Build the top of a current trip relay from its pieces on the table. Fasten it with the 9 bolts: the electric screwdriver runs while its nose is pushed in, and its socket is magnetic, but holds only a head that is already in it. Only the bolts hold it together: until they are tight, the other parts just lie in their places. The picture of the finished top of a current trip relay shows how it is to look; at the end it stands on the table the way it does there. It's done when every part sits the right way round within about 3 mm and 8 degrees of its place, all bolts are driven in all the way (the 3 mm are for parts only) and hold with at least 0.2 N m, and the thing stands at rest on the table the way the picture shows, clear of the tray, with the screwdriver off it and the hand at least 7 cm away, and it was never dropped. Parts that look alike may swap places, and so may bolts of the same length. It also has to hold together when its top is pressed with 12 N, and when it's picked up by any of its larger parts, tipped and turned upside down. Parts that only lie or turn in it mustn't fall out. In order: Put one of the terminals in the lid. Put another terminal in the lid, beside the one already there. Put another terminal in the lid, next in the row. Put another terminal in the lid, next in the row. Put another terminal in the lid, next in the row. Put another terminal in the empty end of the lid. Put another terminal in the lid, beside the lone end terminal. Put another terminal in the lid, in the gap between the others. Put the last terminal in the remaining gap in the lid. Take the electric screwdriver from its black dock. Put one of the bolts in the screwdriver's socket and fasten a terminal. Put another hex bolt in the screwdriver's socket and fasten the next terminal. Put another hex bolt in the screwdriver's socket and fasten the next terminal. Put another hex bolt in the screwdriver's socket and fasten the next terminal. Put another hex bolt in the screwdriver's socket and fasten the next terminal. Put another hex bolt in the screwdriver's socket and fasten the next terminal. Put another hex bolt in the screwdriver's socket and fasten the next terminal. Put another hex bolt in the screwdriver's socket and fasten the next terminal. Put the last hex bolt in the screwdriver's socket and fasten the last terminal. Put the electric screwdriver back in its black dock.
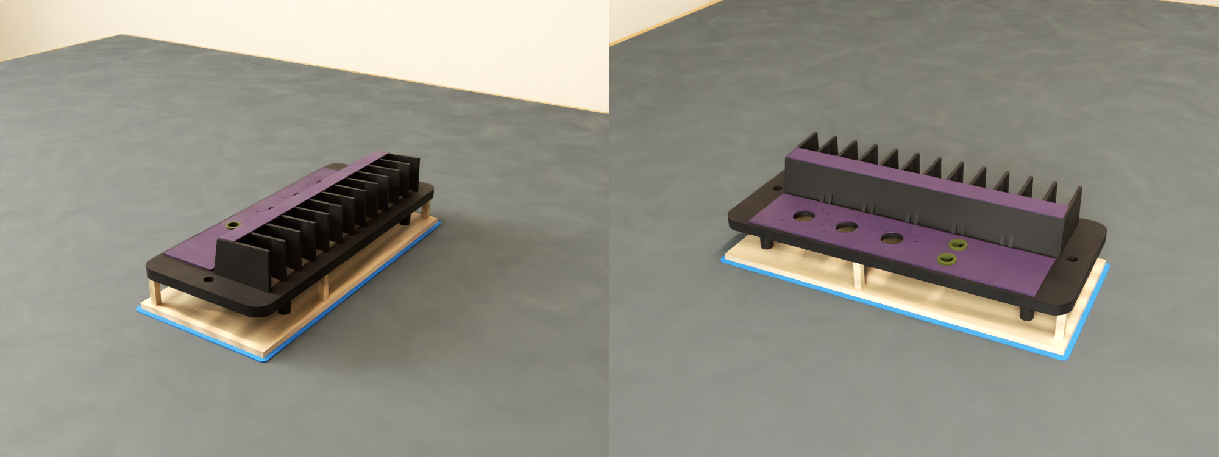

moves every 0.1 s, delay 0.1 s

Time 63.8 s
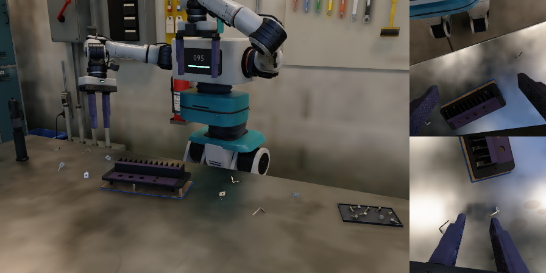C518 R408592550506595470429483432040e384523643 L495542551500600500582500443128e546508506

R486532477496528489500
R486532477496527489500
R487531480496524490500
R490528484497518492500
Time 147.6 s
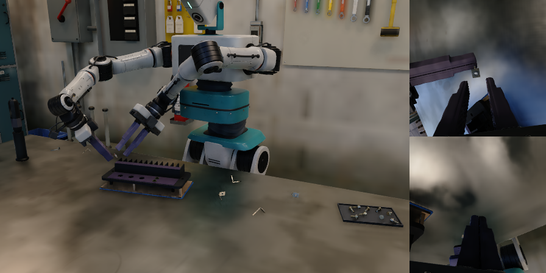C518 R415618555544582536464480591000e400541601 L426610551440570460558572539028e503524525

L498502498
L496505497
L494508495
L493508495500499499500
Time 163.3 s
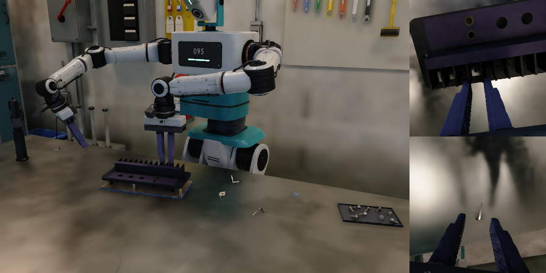C518 R379617593535591523445500584040e384533643 L470614526500600501404500527020e541537504

R499503500
R498506501
R497509501
R498510500500501500500
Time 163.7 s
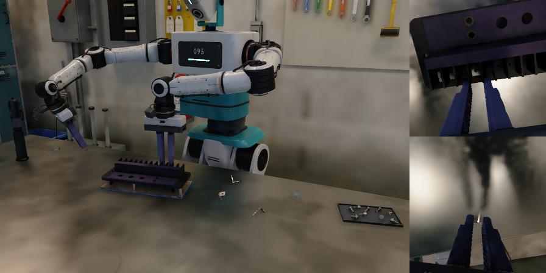C518 R378620593535591523445501584013e384534642 L470614526500600501404500527020e541537504

R499509500
R500507501
R501506502
R502505501
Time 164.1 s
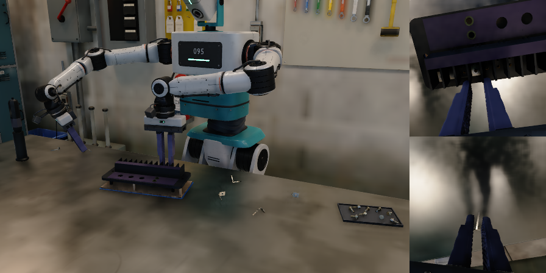C518 R378623593535591522446501584013e384536642 L470614526500600501404500527020e541537504

R502503501
hold
hold
R500500500500500500487
hold
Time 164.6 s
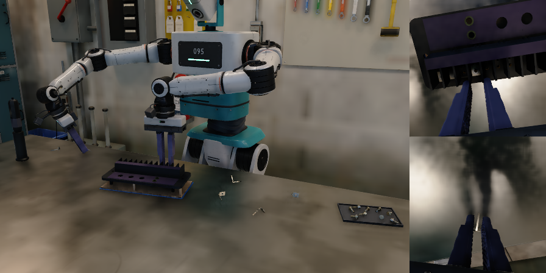C518 R379624593535591522446500584013e384536642 L470614526500600501404500527020e541537504

hold
hold
hold
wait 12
R500498500
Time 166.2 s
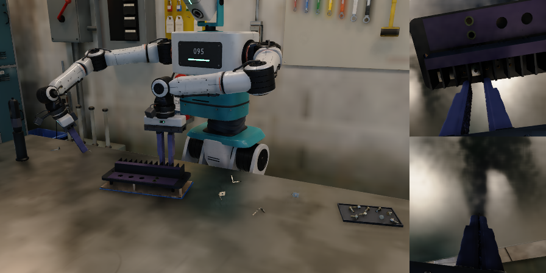C518 R379624593535591522446500584001e384536642 L470614526500600501404500527020e541537504

R500495500
R502491498
R506486495500500499500
R514485489500500497500 L500498501
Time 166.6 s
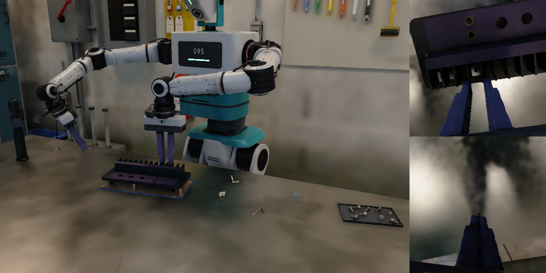C518 R380620592536591522446501584001e384534643 L470614526500600501404500527020e541537504

R523487482500501495500 L500495502
R531489477501501494500 L500489504
R536492474500501493500 L501483506500501500500
R539493472500502492500 L499480509498505501508
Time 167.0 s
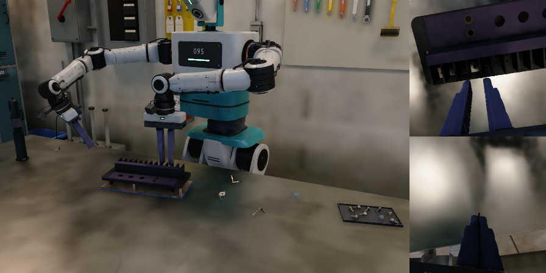C518 R393615583544587522447505585001e384535637 L470609528500600501404500527020e541535504

R540493470500502492500 L494479513496510502500
R540493469500502492500 L489481518494516502500
R541493470500502492500e507503476 L484484521491521503500
R541493470499501492500 L481486524489525503500
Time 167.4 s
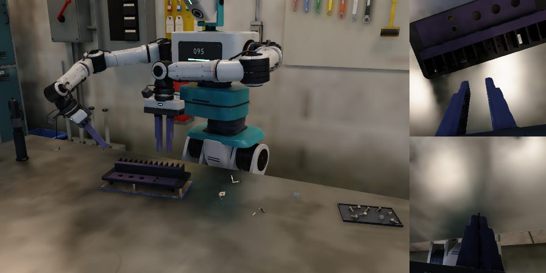C518 R411612569555581521451511586001e387537626 L465601535496600491413500549028e534530505

R540492468499501492500 L480487525488526502500
R540492468500502492500 L481488524488526501500
R540491468500502492500 L481487523487526500500
R539491469499502492500 L483491521488523500500
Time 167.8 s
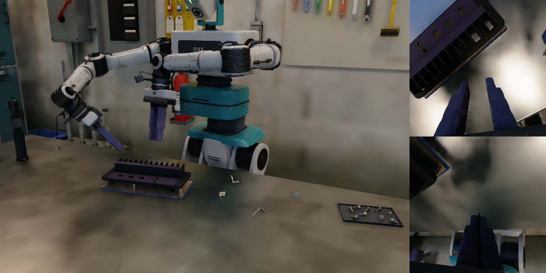C518 R429608555565574520454517587001e392540614 L456595546487596476439512579028e520523512

R535492472499502493500 L486498516491518499500
R528494478499502495500 L489505508494512499500
R519497485500501496500 L492512501497507500500
R510498492 L495514497
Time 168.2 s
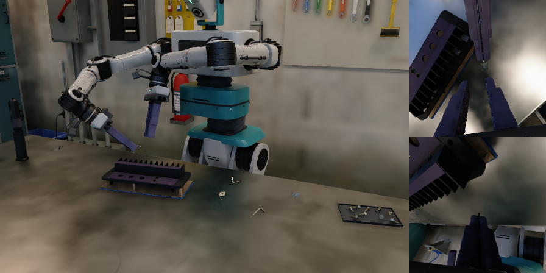C518 R442605545571568518457521588001e398542606 L451597550483593469457521588028e513522516

R504499497 L498510497
L499506498500500500500
R500500500
hold
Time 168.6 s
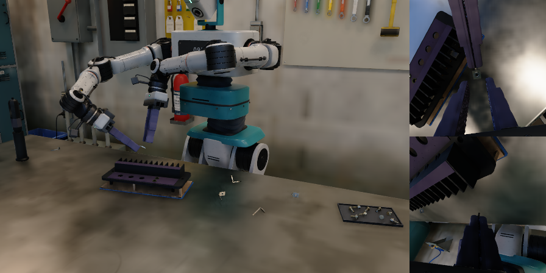C518 R443605544572568518458522588001e398543605 L451600549483593469457521588028e513524516

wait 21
L500500500500500500492
L500502500
L500505499
L499508498
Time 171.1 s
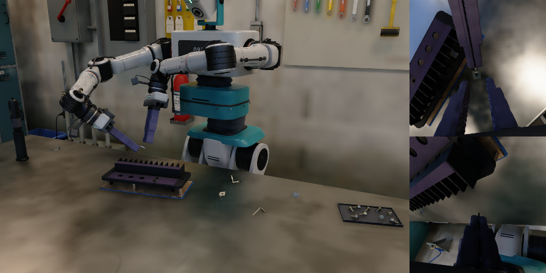C518 R443605544572568518458522588001e398543605 L451601549482593469457521588020e513525516

L499511497
L499511497
L499509497
L499506497
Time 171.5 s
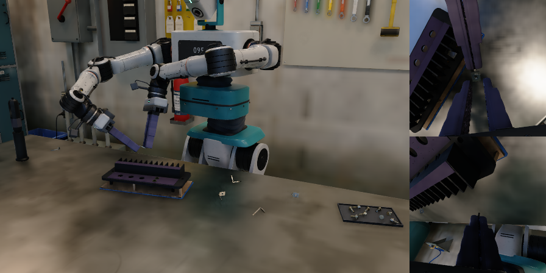C518 R443605544572568518458522588001e398543605 L450605548482593469457521588020e513527516

L500503498
hold
hold
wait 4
L500500500499500500480
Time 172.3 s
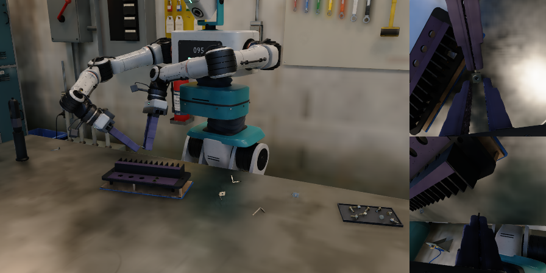C518 R443605544572568518458522588001e398543605 L450606547482593469457521588020e514527516

hold
L500500500500500500500
L500500500
R500500500500500500514
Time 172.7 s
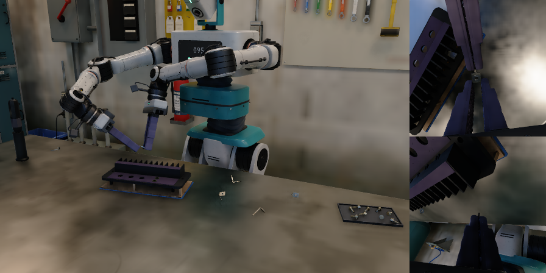C518 R443605544572568518458522588001e398543605 L450606547482593468457522588013e513527516

R500500500500500500508
hold
hold
hold
hold
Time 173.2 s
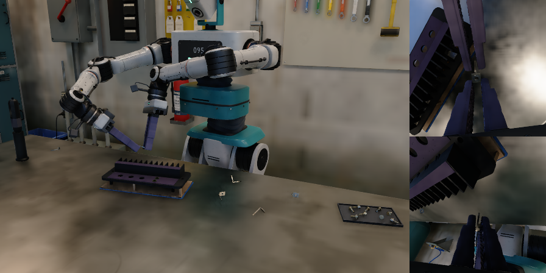C518 R443605544572568518458522588008e398543605 L450606547482593468457522588013e513527516

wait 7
R498498500
R495495499
R489491498499499500500
R483487497498498500532
R475488502494495501500 L501500498501498500500
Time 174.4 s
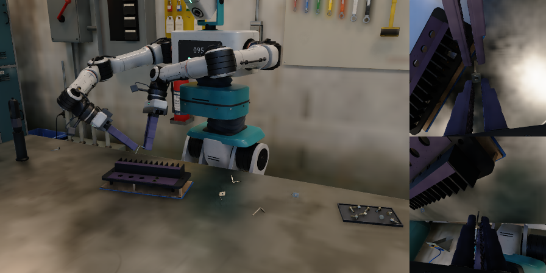C518 R439602544571568518457522587008e398541605 L450606547482593468457522588013e513527516

R469492509489490502500 L503499496503494501500
R465498516484484503500 L507497491507488501500
R464504521479479504500 L511496485510483501500
R463507523478477504500 L514495481511478501500
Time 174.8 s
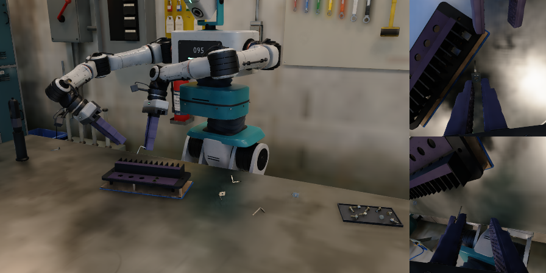C518 R425599549566574517440537571040e393538612 L452605544485595473445515582013e519529512

R463507524479476505500 L515495480512475500500e525501486
R463506525480474505500e487493527 L516495480513473499500
R462505526481474505500 L516492479512473498500
R462504525481473505500 L516492480511475497500
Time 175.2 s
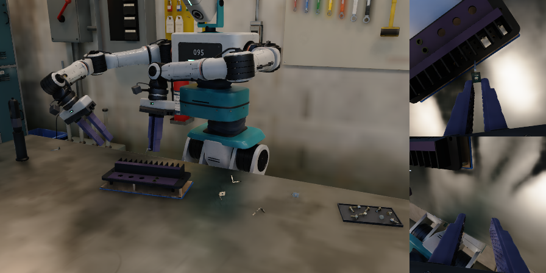C518 R408602560554583514418548529040e387535625 L459603535493599488417501556013e531530507

R462506526482472505500 L514496483510477497500
R461507525484472506500 L510502487507482497500
R461507524485472506500 L506508491504489498500
R461506523486471506500 L503512495501494499500
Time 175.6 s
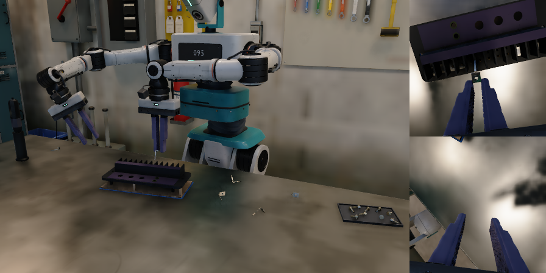C518 R391605571541591510412542479040e384535637 L465602529499600500404499528013e537532504

R461506523487470507500 L501514499
R461507523488470507500e498495522 L500512500
R460507524489470507500 L500508500e500502501
R460505523490469508500e500497521 L500504500
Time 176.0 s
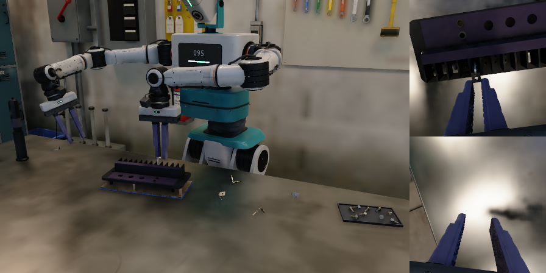C518 R373608581527596507428525435040e383532647 L465608528500600500403500525013e537535505

R460504523491469509500
R460505524493469508500
R460504523493468508500
R464507523495470509500
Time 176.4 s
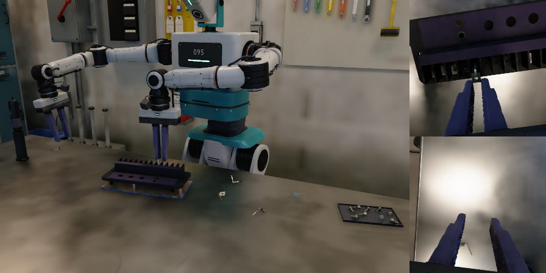C518 R355610592513599503466508406040e384533655 L465608528500600500403500525013e537535505

R467509522496474508500
R475512516497480506500
R483514510499487504500
R492513505500493503500
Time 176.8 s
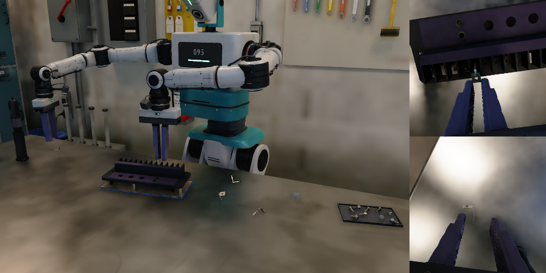C518 R342615600502600500500500400040e384534660 L465608528500600500403500525013e537535505

R498510502
R500505500 L500500500
R500502500
hold
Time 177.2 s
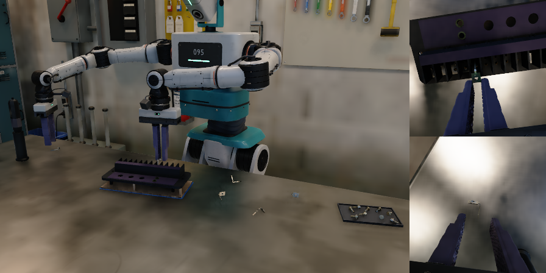C518 R341618601500600500504500400040e384535660 L465608528500600500403500525013e537535505

hold
hold
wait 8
L500501500501499499500
L500502501500497499500
